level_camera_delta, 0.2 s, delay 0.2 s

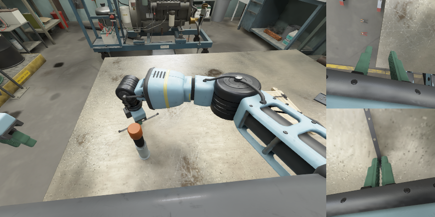R -114 477 295, 0 100 0, 50 0 -87, 6. L -422 340 136, 0 100 -1, 100 0 1, 34. Base. Head -5 52. Camera 1266, 0 79 62, 100 0 0

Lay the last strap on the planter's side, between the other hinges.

R523451503500502500498 L562451504500509500514 B500500500
